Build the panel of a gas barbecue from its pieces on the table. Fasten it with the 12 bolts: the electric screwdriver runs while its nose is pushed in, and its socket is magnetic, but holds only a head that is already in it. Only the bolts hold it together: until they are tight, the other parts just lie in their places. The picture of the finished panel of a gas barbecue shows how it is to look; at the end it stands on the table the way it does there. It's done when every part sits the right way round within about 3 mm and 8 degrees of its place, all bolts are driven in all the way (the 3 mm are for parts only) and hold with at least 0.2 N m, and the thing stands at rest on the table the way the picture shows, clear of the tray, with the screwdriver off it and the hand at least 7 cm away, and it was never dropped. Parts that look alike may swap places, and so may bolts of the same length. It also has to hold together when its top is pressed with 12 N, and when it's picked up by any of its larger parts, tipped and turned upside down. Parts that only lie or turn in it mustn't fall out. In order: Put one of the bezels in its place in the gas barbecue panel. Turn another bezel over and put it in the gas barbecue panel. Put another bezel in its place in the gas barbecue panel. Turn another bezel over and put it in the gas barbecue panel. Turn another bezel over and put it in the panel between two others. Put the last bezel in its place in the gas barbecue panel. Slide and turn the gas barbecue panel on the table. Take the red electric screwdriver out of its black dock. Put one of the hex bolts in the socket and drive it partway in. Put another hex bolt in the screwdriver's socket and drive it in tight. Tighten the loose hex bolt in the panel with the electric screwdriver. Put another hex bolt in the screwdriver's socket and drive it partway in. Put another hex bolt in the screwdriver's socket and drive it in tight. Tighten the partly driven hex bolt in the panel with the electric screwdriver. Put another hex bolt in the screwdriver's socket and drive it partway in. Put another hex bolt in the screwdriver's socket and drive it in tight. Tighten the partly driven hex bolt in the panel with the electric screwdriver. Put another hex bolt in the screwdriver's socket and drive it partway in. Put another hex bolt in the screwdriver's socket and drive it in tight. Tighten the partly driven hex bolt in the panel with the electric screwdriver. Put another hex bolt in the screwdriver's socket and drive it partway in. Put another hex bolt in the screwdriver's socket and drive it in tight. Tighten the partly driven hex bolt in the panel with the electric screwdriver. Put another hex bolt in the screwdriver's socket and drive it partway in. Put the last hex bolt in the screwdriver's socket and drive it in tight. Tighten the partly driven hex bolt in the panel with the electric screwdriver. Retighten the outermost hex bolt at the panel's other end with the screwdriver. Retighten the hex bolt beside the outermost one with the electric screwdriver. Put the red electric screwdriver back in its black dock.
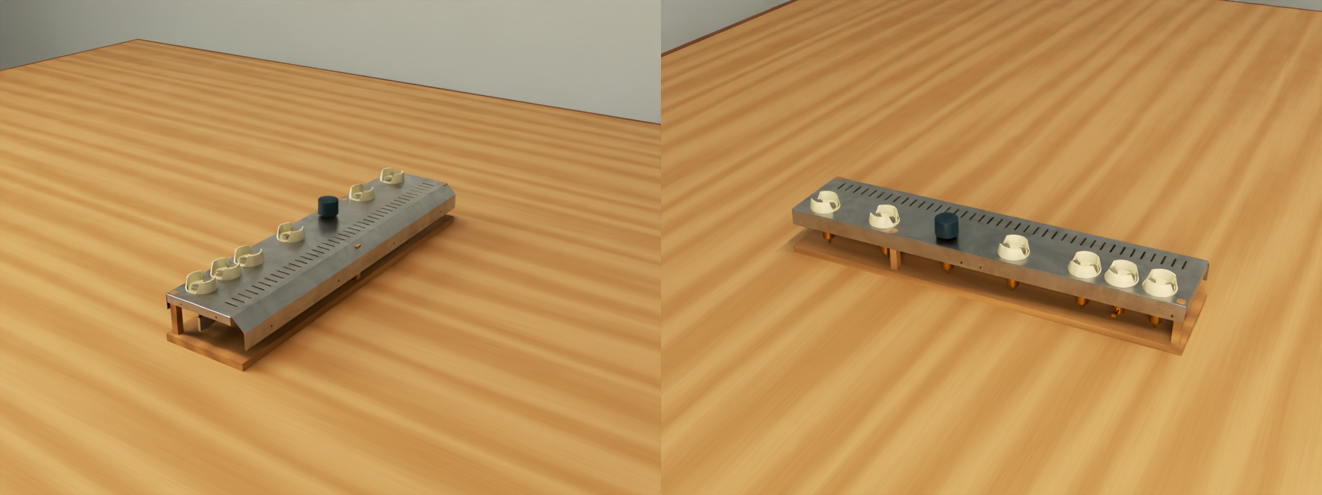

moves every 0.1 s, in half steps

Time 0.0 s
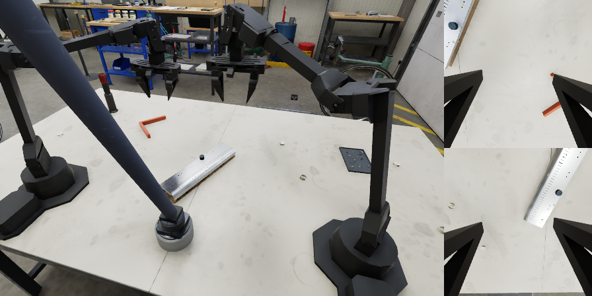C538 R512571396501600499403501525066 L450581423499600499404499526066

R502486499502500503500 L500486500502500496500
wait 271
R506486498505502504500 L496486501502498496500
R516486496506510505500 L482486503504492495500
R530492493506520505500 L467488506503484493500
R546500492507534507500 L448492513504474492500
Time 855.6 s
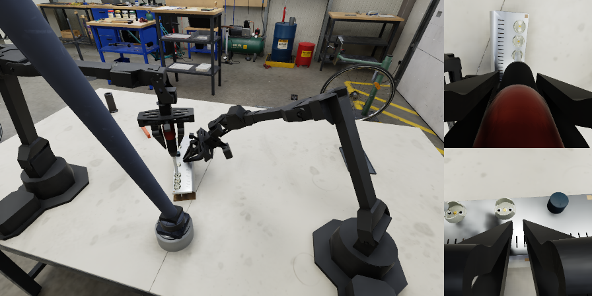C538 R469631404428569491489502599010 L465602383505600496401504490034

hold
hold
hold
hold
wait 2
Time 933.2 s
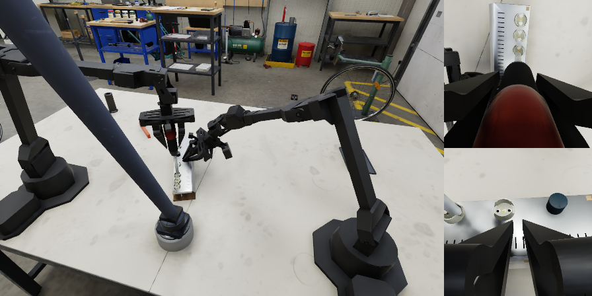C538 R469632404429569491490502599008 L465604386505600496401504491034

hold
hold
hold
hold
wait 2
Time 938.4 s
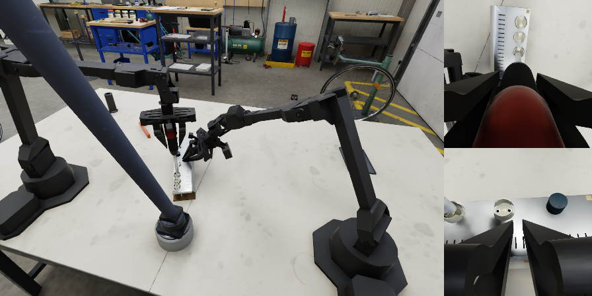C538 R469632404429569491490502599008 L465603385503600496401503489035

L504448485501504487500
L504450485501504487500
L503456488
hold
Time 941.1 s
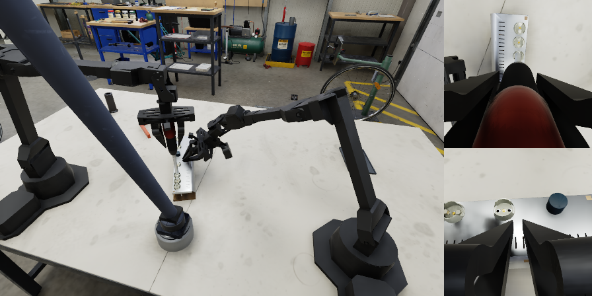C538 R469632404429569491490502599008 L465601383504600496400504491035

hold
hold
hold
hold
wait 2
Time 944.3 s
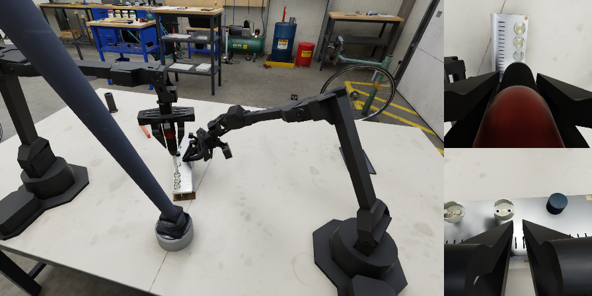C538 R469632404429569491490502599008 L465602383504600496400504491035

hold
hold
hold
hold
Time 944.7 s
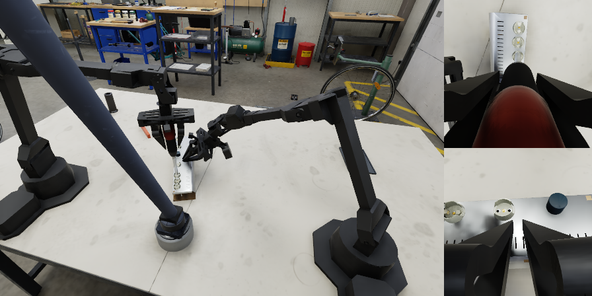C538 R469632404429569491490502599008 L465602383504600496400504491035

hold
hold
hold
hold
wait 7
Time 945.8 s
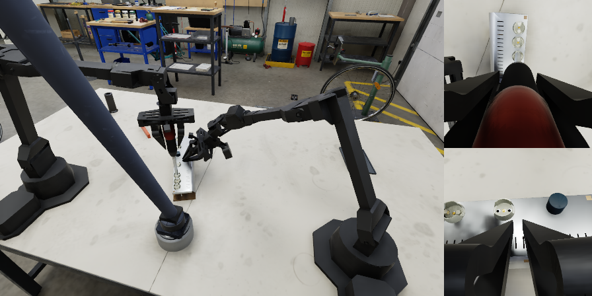C538 R469632404429569491490502599008 L465602383504600496400504491035

hold
hold
hold
hold
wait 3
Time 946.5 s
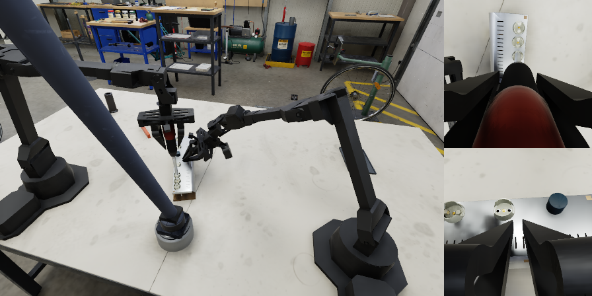C538 R469632404429569491490502599008 L465602383504600496400503491035

hold
hold
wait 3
L502482503
L501488502
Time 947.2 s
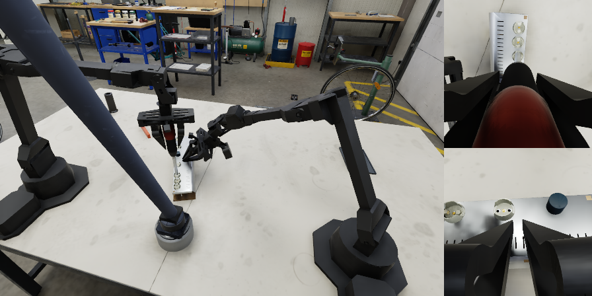C538 R469632404429569491490502599008 L465602383504600496400504491035

L501494502
hold
hold
hold
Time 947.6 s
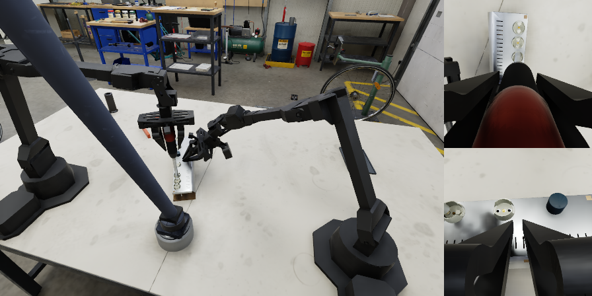C538 R469632404429569491490502599008 L465604383504600496400504491035

hold
hold
hold
hold
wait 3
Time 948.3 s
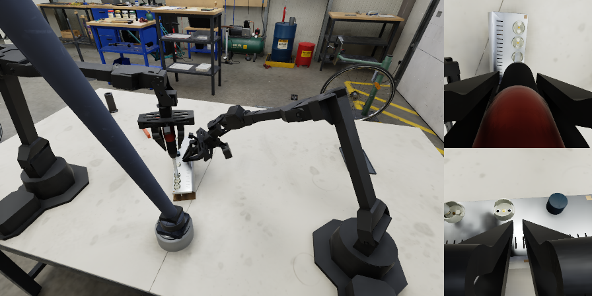C538 R469632404429569491490502599008 L465604383504600496400504491035

hold
hold
hold
hold
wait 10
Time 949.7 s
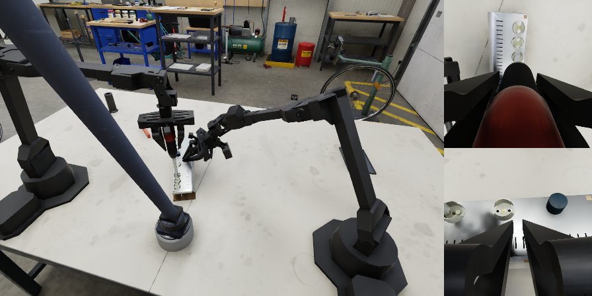C538 R469632404429569491490502599008 L465604383504600496400504491035

hold
hold
hold
hold
hold
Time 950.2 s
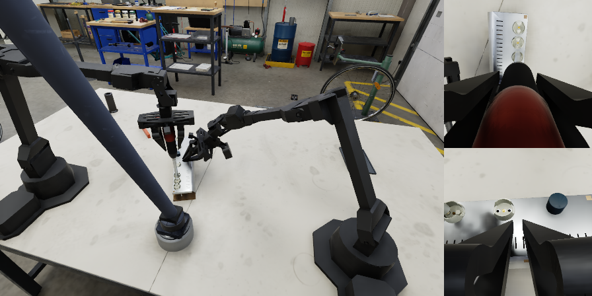C538 R469632404429569491490502599008 L465604383504600496400504491035

L506480501
L506478501
hold
hold
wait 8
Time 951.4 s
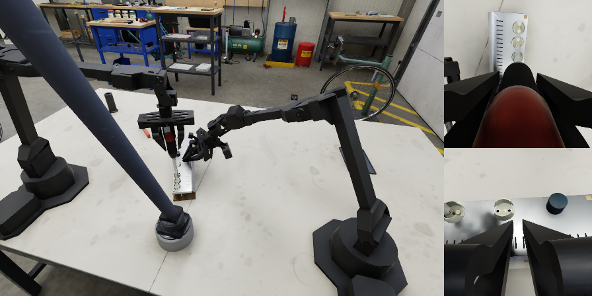C538 R469632404429569491490502599008 L465604383504600496400504491035

hold
hold
hold
hold
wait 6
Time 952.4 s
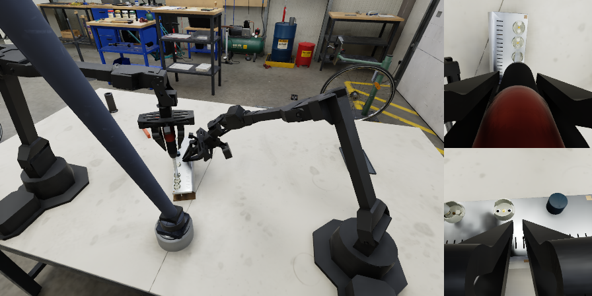C538 R469632404429569491490502599008 L465604383504600496400504491035

hold
hold
hold
hold
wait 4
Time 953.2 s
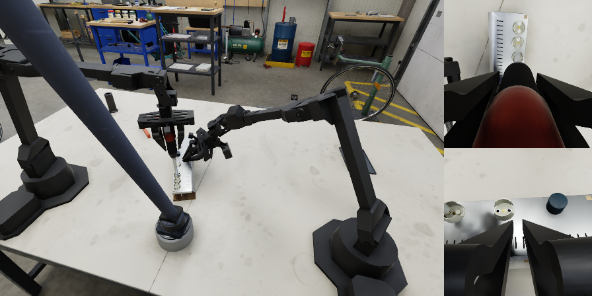C538 R469632404429569491490502599008 L465604383504600496400504491035

L506480501
L504486499
L504490495
hold
hold
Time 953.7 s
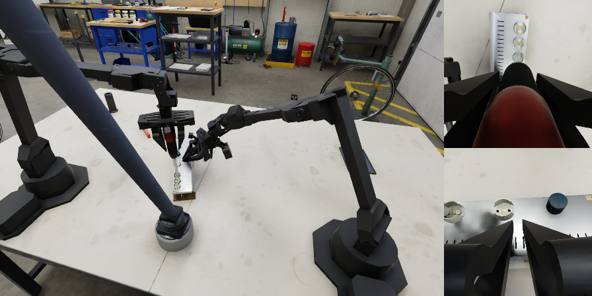C538 R469632404429569491490502599008 L465604383505600496401504491035

hold
hold
hold
hold
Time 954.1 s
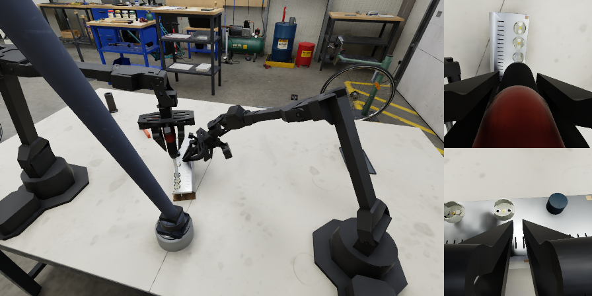C538 R469632404429569491490502599008 L465604383505600496401504491035

hold
hold
hold
hold
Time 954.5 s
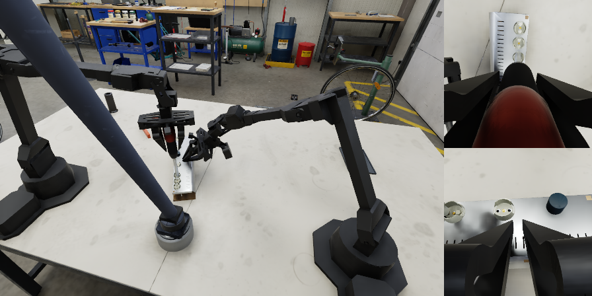C538 R469632404429569491490502599008 L465604383505600496401504491035

hold
hold
hold
hold
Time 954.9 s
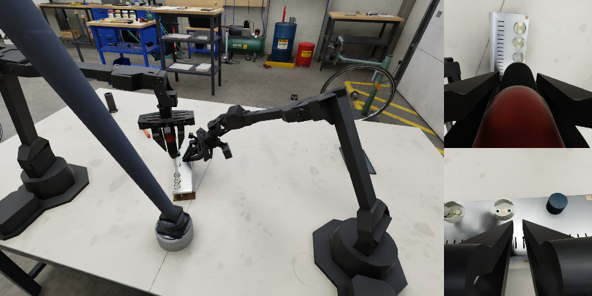C538 R469632404429569491490502599008 L465604383505600496401504491035

hold
hold
hold
hold
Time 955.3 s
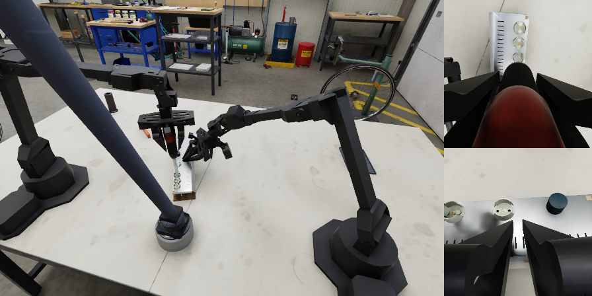C538 R469632404429569491490502599008 L465604383505600496401504491035

hold
hold
hold
hold
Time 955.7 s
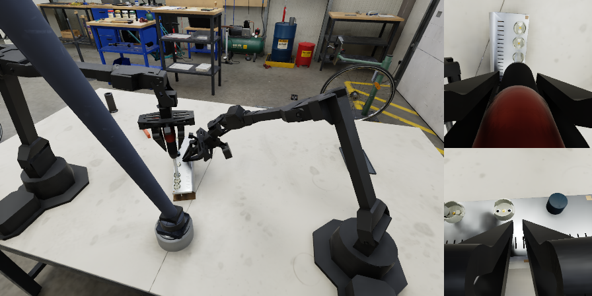C538 R469632404429569491490502599008 L465604383505600496401504491035

hold
hold
hold
hold
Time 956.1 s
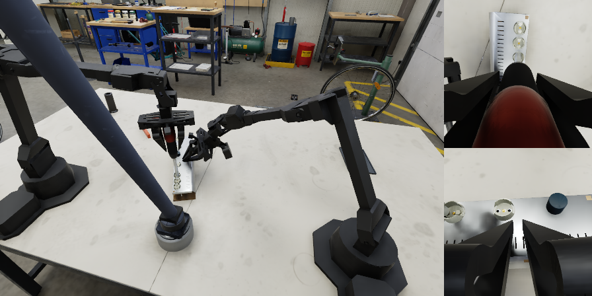C538 R469632404429569491490502599008 L465604383505600496401504491035

hold
hold
L500488497
L502492499500500497500
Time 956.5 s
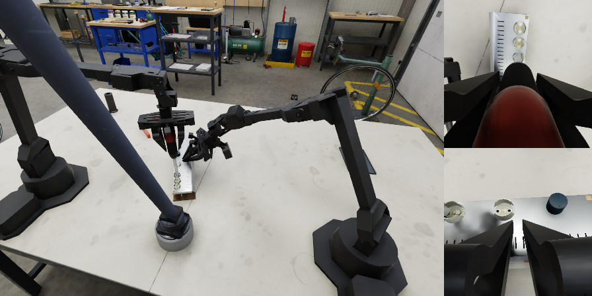C538 R469632404429569491490502599008 L465604383505600496401504491035

L503498500500500500500
L500508500500500503500
L498516501499500506500
L497518500
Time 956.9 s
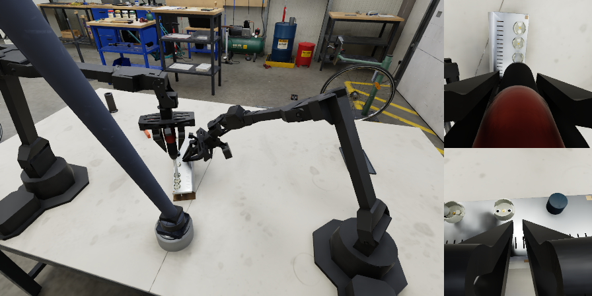C538 R469632404429569491490502599008 L465605383504600496401503491035

hold
L496512501501500504500
hold
hold
